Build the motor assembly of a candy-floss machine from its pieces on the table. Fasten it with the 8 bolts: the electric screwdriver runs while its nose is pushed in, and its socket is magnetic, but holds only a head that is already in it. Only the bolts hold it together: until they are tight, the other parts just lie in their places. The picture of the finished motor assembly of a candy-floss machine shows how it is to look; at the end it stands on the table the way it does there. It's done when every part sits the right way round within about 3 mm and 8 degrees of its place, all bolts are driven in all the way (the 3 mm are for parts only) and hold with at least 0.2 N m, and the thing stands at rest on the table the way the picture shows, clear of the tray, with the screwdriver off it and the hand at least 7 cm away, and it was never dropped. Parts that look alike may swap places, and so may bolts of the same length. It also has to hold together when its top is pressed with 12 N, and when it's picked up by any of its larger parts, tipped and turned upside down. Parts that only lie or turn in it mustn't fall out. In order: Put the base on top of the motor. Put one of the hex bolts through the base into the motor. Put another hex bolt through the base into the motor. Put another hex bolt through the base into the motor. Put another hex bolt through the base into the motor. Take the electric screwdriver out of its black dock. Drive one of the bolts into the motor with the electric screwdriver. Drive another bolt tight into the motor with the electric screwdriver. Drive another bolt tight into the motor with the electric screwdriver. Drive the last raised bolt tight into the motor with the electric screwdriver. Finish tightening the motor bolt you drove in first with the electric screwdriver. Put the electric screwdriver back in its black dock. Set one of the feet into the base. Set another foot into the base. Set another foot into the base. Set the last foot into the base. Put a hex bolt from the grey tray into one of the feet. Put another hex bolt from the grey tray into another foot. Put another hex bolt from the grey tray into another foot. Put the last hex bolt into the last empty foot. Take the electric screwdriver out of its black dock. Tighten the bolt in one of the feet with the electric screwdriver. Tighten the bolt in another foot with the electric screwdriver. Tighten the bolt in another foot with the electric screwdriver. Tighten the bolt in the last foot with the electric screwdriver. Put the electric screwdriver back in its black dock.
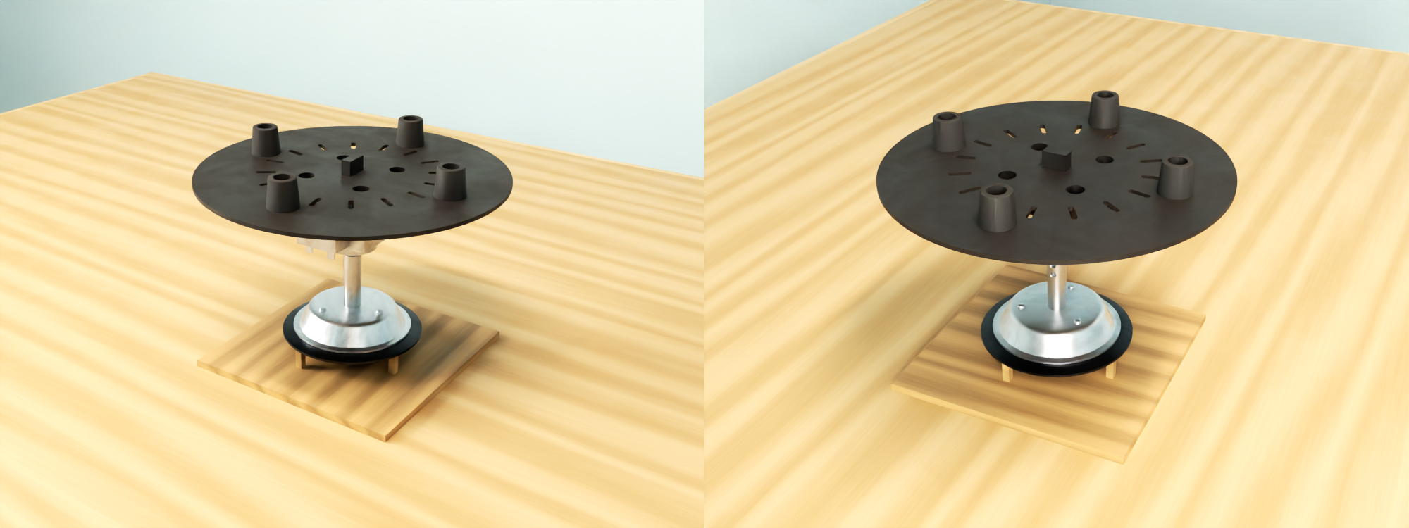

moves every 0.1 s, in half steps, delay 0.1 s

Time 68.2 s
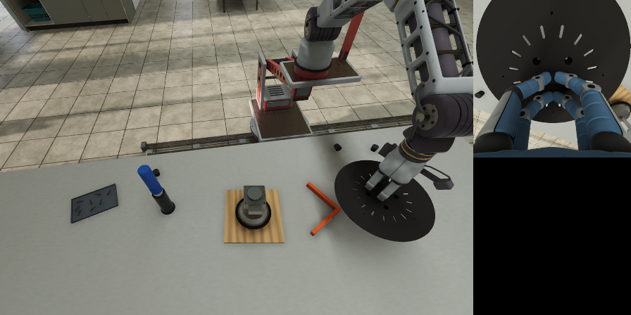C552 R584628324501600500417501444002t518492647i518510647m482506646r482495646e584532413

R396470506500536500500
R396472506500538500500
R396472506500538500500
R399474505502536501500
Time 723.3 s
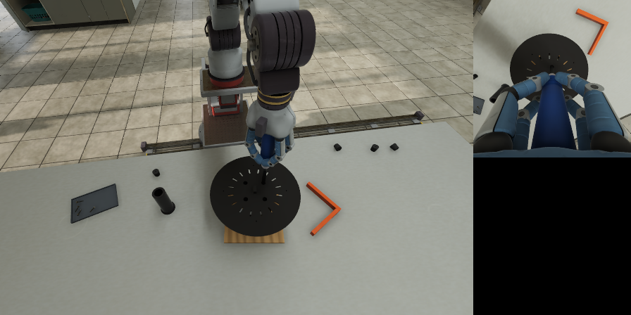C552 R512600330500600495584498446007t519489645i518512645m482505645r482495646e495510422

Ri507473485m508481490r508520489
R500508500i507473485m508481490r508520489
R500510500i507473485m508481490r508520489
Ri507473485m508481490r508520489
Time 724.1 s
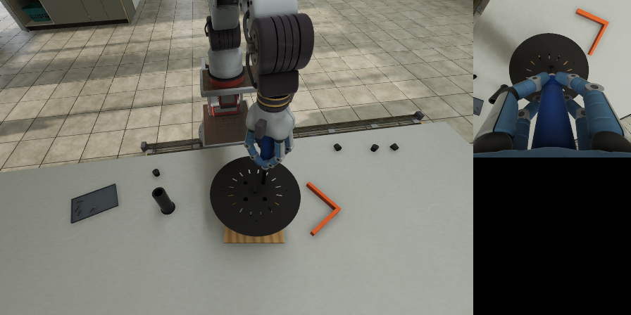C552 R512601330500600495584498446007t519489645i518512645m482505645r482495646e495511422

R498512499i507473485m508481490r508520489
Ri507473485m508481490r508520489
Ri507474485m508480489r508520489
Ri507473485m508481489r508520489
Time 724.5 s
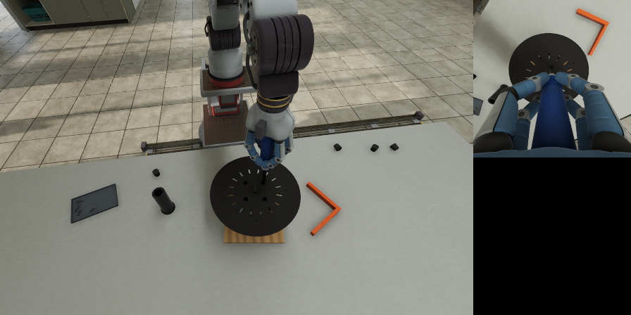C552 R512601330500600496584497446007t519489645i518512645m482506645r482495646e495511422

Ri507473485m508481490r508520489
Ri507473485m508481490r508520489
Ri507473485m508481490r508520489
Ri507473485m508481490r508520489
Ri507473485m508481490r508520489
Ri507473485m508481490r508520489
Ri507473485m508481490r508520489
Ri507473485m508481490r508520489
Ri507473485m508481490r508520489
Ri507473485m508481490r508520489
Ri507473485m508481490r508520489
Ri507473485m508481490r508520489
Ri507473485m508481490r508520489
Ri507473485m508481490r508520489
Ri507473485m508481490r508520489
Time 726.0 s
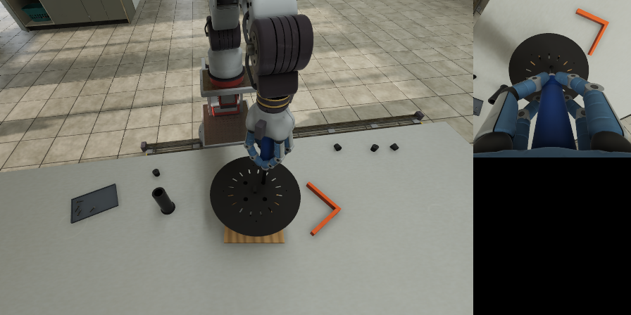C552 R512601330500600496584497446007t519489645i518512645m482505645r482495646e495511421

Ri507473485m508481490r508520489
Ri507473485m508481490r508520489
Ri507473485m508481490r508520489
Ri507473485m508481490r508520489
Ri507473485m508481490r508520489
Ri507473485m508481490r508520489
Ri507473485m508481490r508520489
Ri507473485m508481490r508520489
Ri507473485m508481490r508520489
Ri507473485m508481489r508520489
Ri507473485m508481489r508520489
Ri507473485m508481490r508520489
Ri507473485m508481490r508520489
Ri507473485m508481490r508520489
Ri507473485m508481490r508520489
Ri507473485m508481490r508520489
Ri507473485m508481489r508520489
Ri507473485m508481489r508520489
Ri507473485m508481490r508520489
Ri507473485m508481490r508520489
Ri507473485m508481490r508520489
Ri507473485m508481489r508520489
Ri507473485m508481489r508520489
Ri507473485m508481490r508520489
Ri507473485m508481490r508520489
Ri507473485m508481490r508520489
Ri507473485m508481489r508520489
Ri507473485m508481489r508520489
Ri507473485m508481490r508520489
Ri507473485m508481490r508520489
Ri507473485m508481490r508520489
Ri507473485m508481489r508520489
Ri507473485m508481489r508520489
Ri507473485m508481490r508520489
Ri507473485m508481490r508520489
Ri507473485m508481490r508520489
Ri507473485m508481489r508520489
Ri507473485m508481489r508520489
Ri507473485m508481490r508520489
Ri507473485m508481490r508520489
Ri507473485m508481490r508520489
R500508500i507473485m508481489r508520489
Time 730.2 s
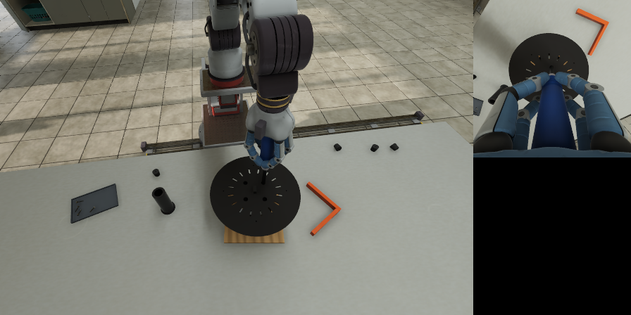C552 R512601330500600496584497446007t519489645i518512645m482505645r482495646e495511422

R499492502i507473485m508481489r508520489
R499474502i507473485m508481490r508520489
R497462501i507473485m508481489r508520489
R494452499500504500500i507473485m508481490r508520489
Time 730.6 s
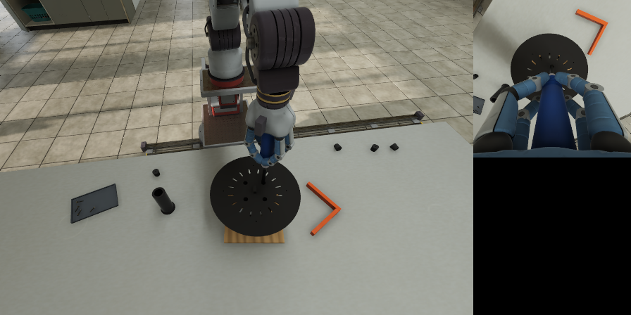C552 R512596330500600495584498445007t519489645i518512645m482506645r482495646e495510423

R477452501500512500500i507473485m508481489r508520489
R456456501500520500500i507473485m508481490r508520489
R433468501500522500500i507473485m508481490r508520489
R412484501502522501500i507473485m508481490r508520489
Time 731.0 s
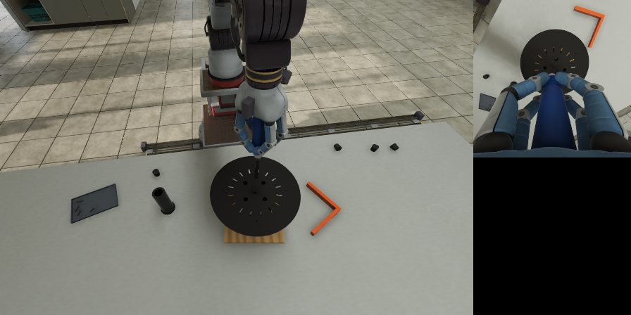C552 R503588330499600496576498435007t519489645i518512645m482506645r482495646e491508425

R401494502502520501500i507473485m508481489r508520489
R396502501502518501500i507473485m508481489r507520489
R397510504500516500500i507473485m508481489r507520489
R399516505500514500500i507473485m508481489r507520489
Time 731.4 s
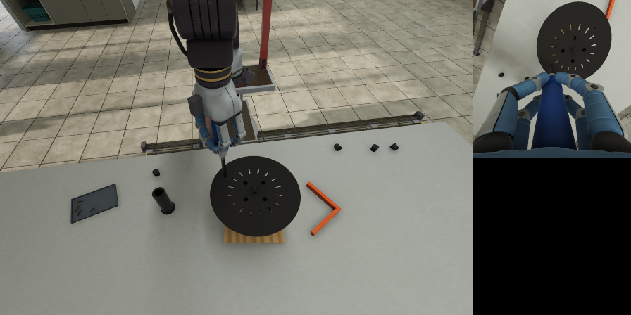C552 R481588330499600497567498425007t519489645i518512645m482506645r482495646e482507425

R400520503500514500500i507473485m508481489r507520489
R401522502502516501500i507473485m508481489r507520489
R403522501502516501500i507473485m508481489r507520489
R406524500500516500500i507473485m508481489r507520489
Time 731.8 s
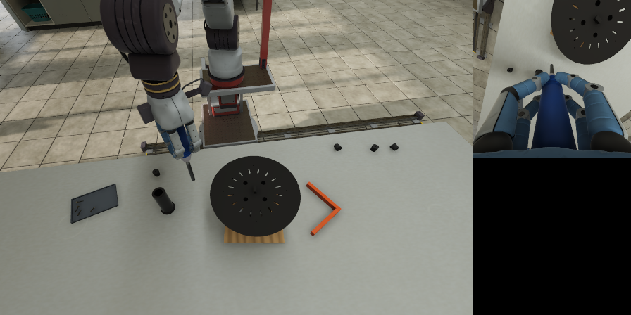C552 R459593331499600498558499418007t519489645i518512645m482506645r482495646e473509423

R408528501500516500500i507473485m508481489r507520489
R413528499500516500500i507473485m508481490r507520489
R425526499500514500500i507473485m508481490r507520489
R440526501500510500500i507473485m508481489r507520489
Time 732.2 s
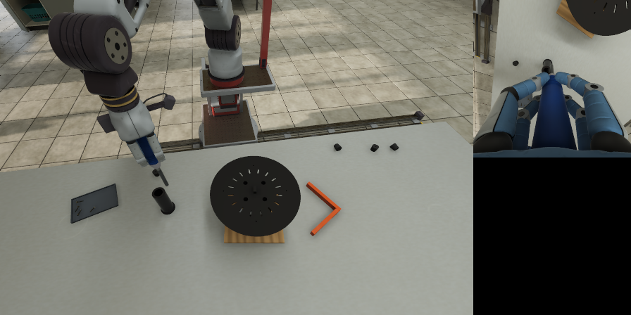C552 R440600330499600498548498412007t519489645i518512645m482506645r482495646e465513420

R460522503501506503500i507473485m508481489r507520489
R477518501i507473485m508481489r507520489
R491510500500500500500i507473484m508481489r507520489
R497502501i507473484m508481489r507520489
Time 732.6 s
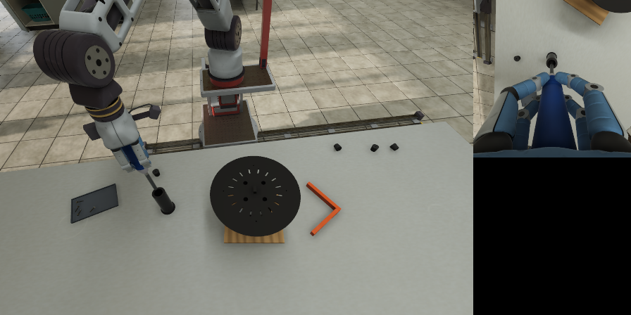C552 R434604331499600498545499411007t518489645i518512645m482506645r482495646e462515419

Ri507473485m508481490r507520489
Ri507473485m508481490r507520489
Ri507473485m508481489r507520489
Ri507473485m508481489r507520489
Ri507473484m508481489r507520489
Ri507473484m508481489r507520489
Ri507473485m508481490r507520489
Ri507473485m508481489r507520489
Ri507473485m508481489r507520489
Ri507473484m508481489r507520489
Ri507473484m508481489r507520489
Ri507473485m508481490r507520489
Ri507473485m508481490r507520489
Ri507473485m508481489r507520489
Ri507473485m508481489r507520489
Ri507473484m508481489r507520489
Ri507473484m508481489r507520489
Ri507473485m508481489r507520489
Ri507473485m508481489r507520489
Ri507473485m508481490r507520489
Ri507473484m508481489r507520489
Ri507473484m508481489r507520489
Ri507473485m508481489r507520489
Ri507473485m508481489r507520489
Ri507473485m508481490r507520489
Ri507473484m508481489r507520489
Ri507473484m508481489r507520489
Ri507473484m508481489r507520489
Ri507473485m508481489r507520489
Ri507473485m508481489r507520489
Ri507473484m508481489r507520489
Ri507473484m508481489r507520489
Ri507473485m508481490r507520489
Ri507473485m508481490r507520489
Ri507473484m508481489r507520489
Ri507473484m508481489r507520489
Ri507473485m508481489r507520489
Ri507473485m508481489r507520489
Ri507473484m508481489r507520489
Ri507473484m508481489r507520489
Ri507473484m508481489r507520489
Ri507473485m508481490r507520489
Ri507473485m508481490r507520489
Ri507473484m508481489r507520489
Ri507473484m508481489r507520489
R500504500i507473484m508481489r507520489
R500514500i507473485m508481489r507520489
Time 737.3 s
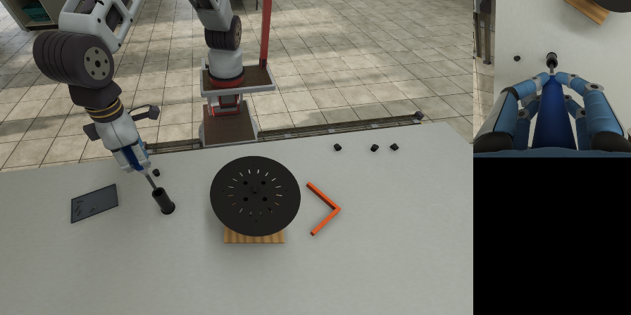C552 R434604331499600498546499411007t519489645i518512645m482506645r482494646e462515419

R502524501i507473485m508481489r507520489
R503528499i507473484m508481489r507520489
R501534498i507473484m508481489r507520489
R500542500i507473484m508481489r507520489
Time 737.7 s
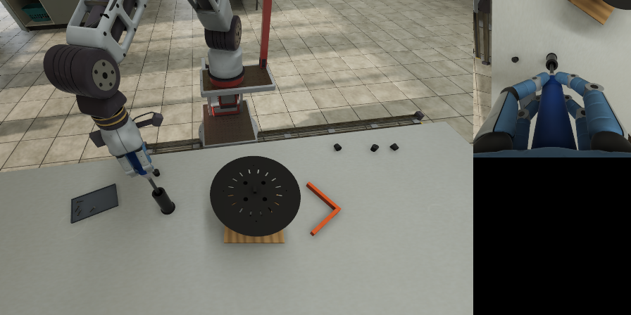C552 R434611331499600498546499411007t519489645i518512645m482506645r482494646e461516417

R500548500i507473485m508481490r507520489
R500550500i507473485m508481490r507520489
R499552502i507473484m508481489r507520489
R499550502i507473484m508481489r507520489
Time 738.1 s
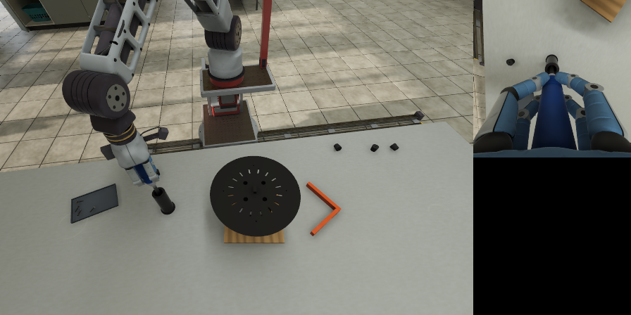C552 R434622331499600498545499411007t518489645i518512645m482505645r482494646e460520414

R500544500i507473485m508481489r507520489
R502536501i507473485m508481490r507520489
R502520501i507473485m508481490r507520489
R500506500i507473484m508481489r507520489
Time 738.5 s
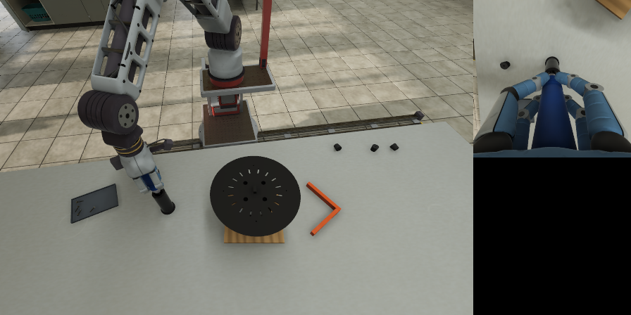C552 R434630331499600498545499411007t518489645i518512645m482505645r482494646e460522412

R500500500i507473484m508481489r507520489
Ri507473485m508481489r507520489
Ri507473485m508481490r507520489
Ri507473485m508481490r507520489
Ri507473484m508481489r507520489
Ri507473484m508481489r507520489
Ri507473485m508481489r507520489
R500502500i507473485m508481490r507520489
R500506500i507473485m508481490r507520489
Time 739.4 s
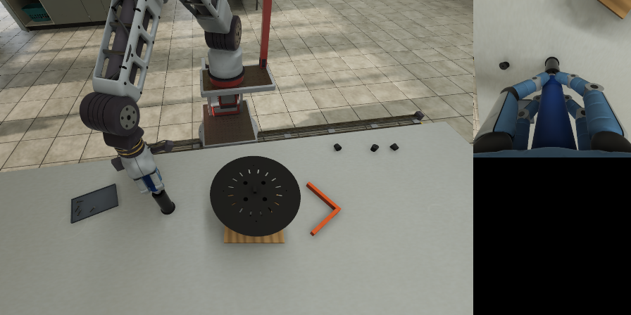C552 R434631331499600498545499411007t518489645i518512645m482505645r482494646e460522411

R500510500i507473484m508481489r507520489
R500508500i507473484m508481489r507520489
R500508500i507473485m508481489r507520489
R500506500i507473485m508481490r507520489
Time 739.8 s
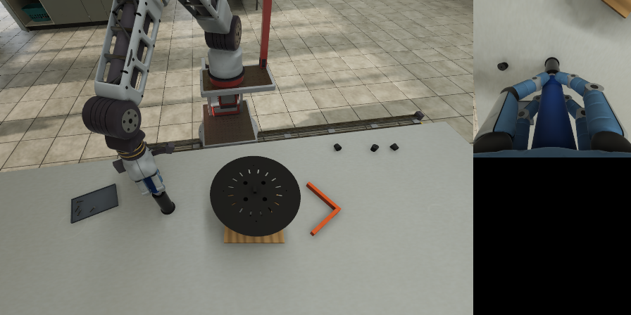C552 R434633331499600498545499411007t518489645i518512645m482505645r482494646e459523411

R500506500i507473485m508481490r507520489
R500506500i507473484m508481489r507520489
Ri507473484m508481489r507520489
R499502502i507473485m508481489r507520489
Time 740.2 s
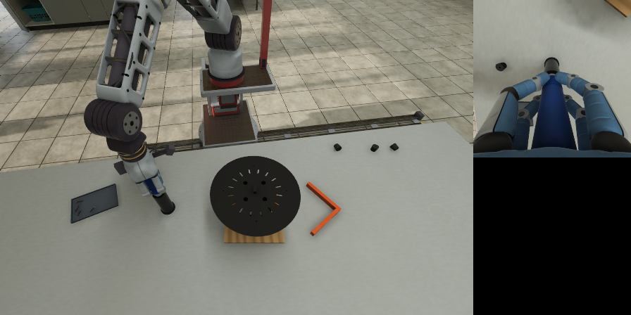C552 R434634331499600498545499411007t518489645i518512645m482506645r482495646e459524410

Ri507473485m508481489r507520489
Ri507473485m508481489r507520489
Ri507473484m508481489r507520489
Ri507473484m508481489r507520489
Ri507473484m508481489r507520489
Ri507473485m508481489r507520489
R501502503t498514493i503478489m503484492r503516492
Rt499506497i503491496m503494497r502506497
Rt500499500i500501500m500501500r500499500
hold
Rt499499500m500501500r500499500
Rt499499500i500501500m500501500r500499500
Rt499497500i500502500m500503500r500496500
Rt499492500i500507500m500510500r500490500
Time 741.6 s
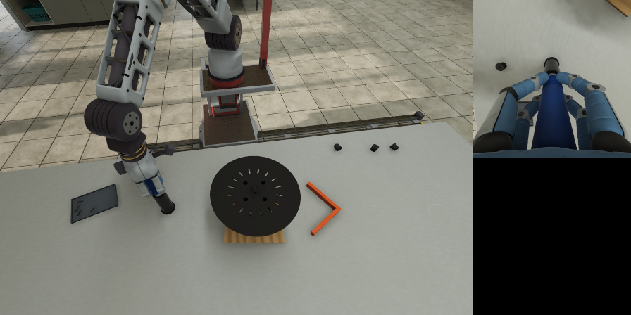C552 R434634331498600498546499411012t519487645i518514645m482507645r482494646e459524410

Rt499486501i500513501m500519501r500480500
Rt499484501i500519501m500525501r500475500
Rt500487501i500517501m500525501r500482501
Rt500491500m500513500
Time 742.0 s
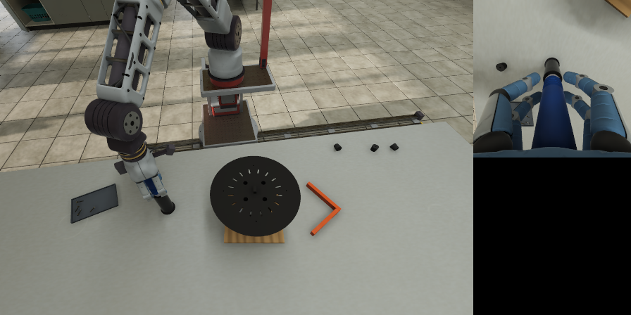C552 R434634331499600498545499411046t518470646i518532646m482530646r482470646e459524410

Rt501496500i500504500m500504500
Rt500499500i500499500m500499501
Rt500501500i500497500m500498501
hold
Rm500499500
hold
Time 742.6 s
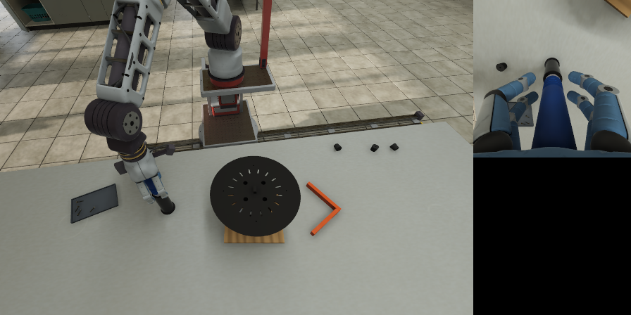C552 R434634331499600498545499411051t518467646i518533647m482533647r482467647e459524410

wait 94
R500500500t500501500i500498500m500498500r500502500
R500484500t500505500i500495500m500495500r500505500
R500462500m500495500r500505500
R500444500t500505500i500495500m500495500r500505500
R502436501i500494499m500494499r500506499
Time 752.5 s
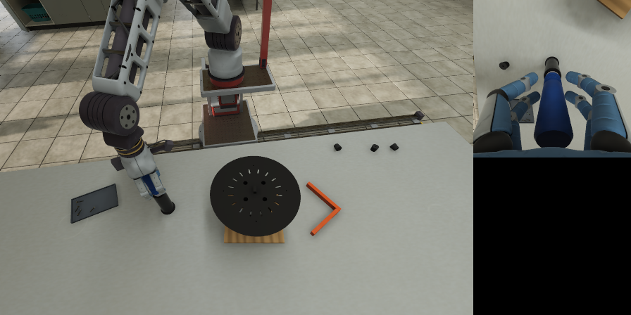C552 R434627331499600498545499411041t518472646i518529647m482528647r482472647e460521413

R501428498t500512497i500481495m500481495r500519495
R501426498t500521493i500471489m500470489r500530489
R500426500t500498501i500504501m500504501r500496501
R499428506500502500500i500514504r500485504
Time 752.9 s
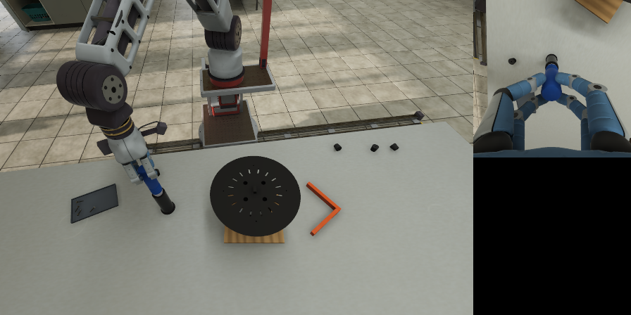C552 R435612331499600498546499411012t518485643i518513643m482510642r482488643e462516417

R491436520500512500500t500487504i500517505m500520506r500482505
R485452540501522498500t500495501i500508502m500509502r500492502
R476470560500530496500t500499500i500502500m500502500r500498500
R471484573500536496500i500499499r500501499
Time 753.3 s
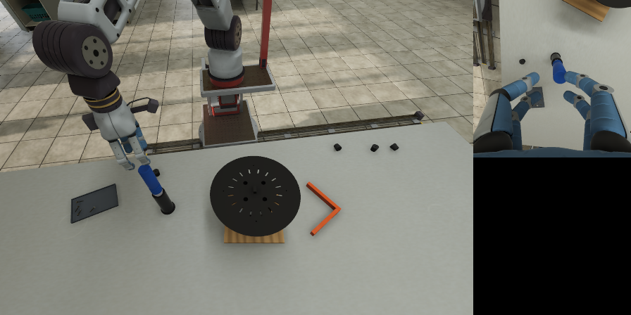C552 R431600339500600498532498405039t518473647i518528647m482527647r482473647e461510426

R472514578502538497500t500501500
R474542579502538497500i500499500
R475570569501534498500
R479588554501528498500
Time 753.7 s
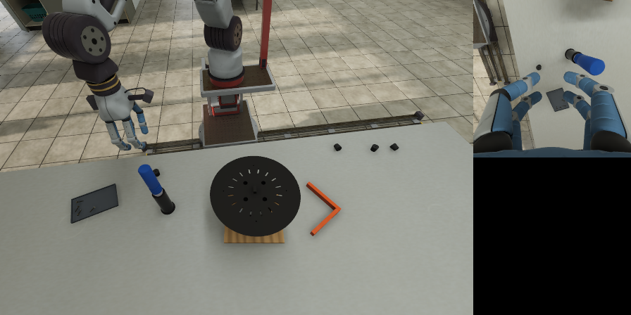C552 R425608355502600498505498400037t518474647i518526646m482526647r482474646e459505434

R483602539503524499500
R485604531503522499500
R490606522501518498500
R493606517500516500500
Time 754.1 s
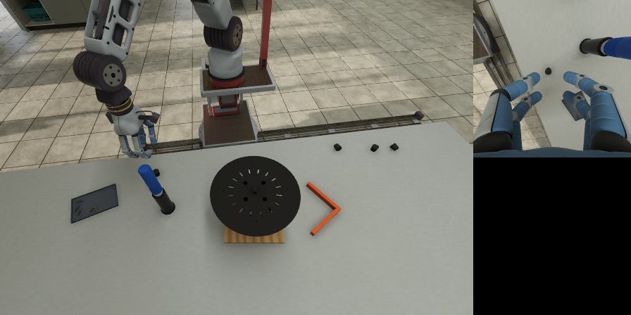C552 R422631362503600499488500401037t518474647i518526647m482526647r482474646e454509429

R496602511500514500500
R498594508500512500500
R498578503500508500500
R497560501500506500500
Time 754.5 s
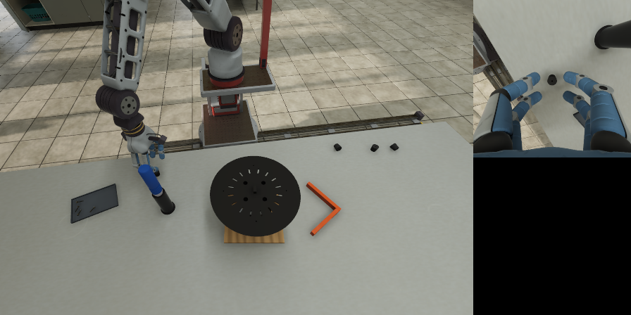C552 R422651364503600500479500402036t518474647i518526647m482526647r482474646e449518420

R498534499
hold
hold
hold
hold
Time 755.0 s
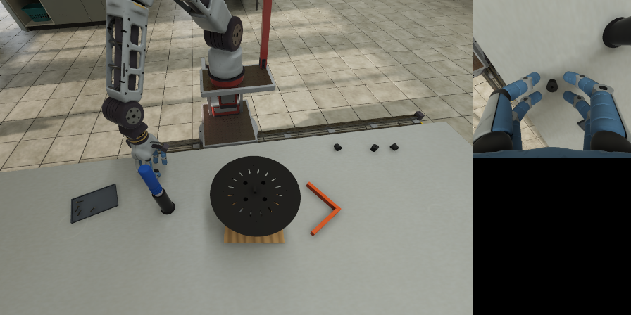C552 R421656364503600499478500402036t518474647i518526647m482526647r482474646e448520418

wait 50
R503510499
R504524497
R504532497
R504532497
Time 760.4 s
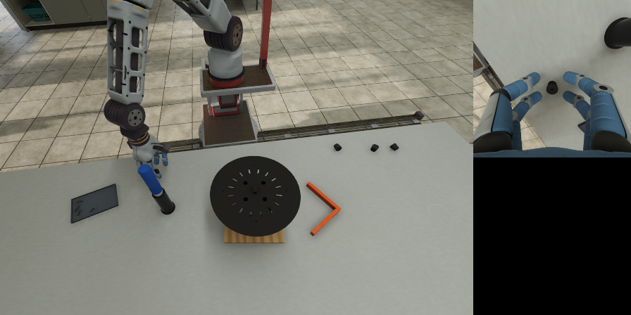C552 R422659364503600500478500402036t518474647i518526647m482526647r482474646e447523416

R503530499
R500524500
R500514500
hold
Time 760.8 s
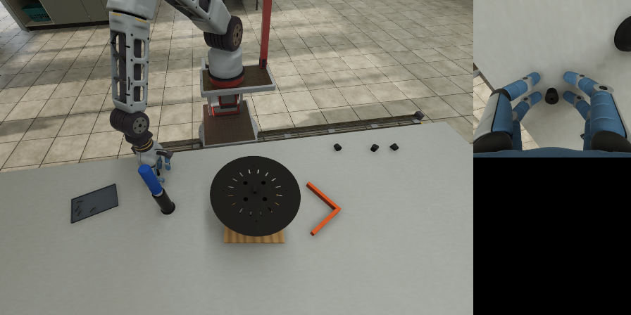C552 R422665364503600499478500402036t518474647i518526647m482526647r482474646e446526414

hold
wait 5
Rt500503500i500498500m500498500r500502500
Rt500506500i500495500m500495500r500505500
Rt500509500i500491500m500491500r500508500
